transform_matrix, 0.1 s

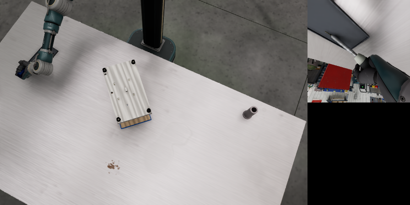R 655 -440 77, 3 -100 7, 31 -6 -95, 0, tips 35 65 102, 20 39 66, 5 37 66, -9 33 62, -22 33 58. Base. Camera 885 477 1310, -28 -13 -95, -44 90 1
matrix: -0.951 0.308 0.032 0.655 -0.052 -0.058 -0.997 -0.440 -0.305 -0.950 0.071 0.077; gripper: 0.000; thumb: 0.035 0.065 0.102; index: 0.020 0.039 0.066; middle: 0.005 0.037 0.066; ring: -0.009 0.033 0.062; little: -0.022 0.033 0.058
base: 0.000 0.000 0.000

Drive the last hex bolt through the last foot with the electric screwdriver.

matrix: -0.949 0.314 0.022 0.654 -0.042 -0.056 -0.998 -0.441 -0.312 -0.948 0.066 0.077; thumb: 0.035 0.065 0.101; index: 0.021 0.045 0.057; middle: 0.005 0.045 0.061; ring: -0.010 0.042 0.057; little: -0.021 0.039 0.049
